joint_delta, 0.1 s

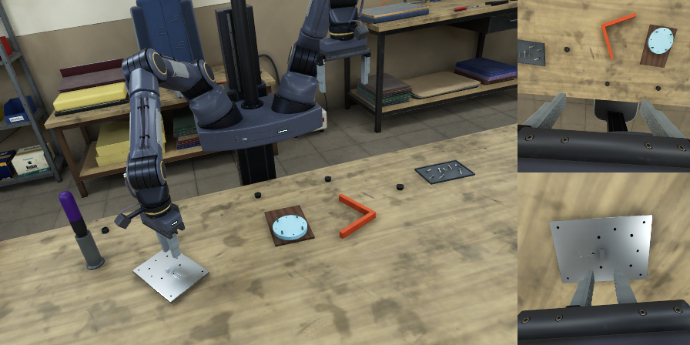R joints 16 61 -2 55 -20 59 47, 614 -366 68, 0 1 -100, -81 -59 0, 28. L joints -16 19 0 89 -20 78 21, 455 171 350, 0 0 -100, 0 -100 0, 110. Torso joints 536. Base. Camera 1398 -246 688, -85 14 -50, 23 97 -12

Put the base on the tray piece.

R513522500446508522490500 B500500500
